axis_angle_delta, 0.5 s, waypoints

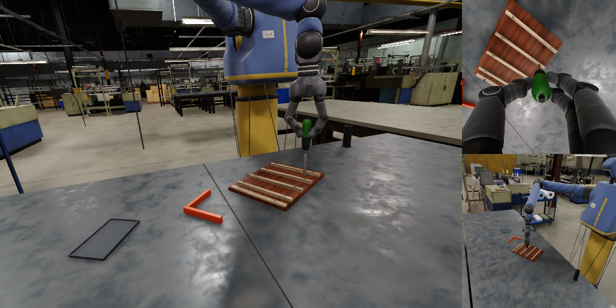R 796 -241 201, 0 3 -100, 46 89 2, 16, tips 0 -21 176, 15 21 178, -15 15 177. Base. Camera 1408 -690 374, -91 27 -31, 30 95 -6

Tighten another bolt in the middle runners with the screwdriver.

position: 2.3 -4.4 2.0; rotation: 0.13 0.14 -0.98 0.2; gripper: 0.1; thumb: 0.0 2.4 -1.1; index: 0.0 -2.4 -1.0; middle: 0.0 -1.5 -0.6
base: 0.0 0.1 0.0
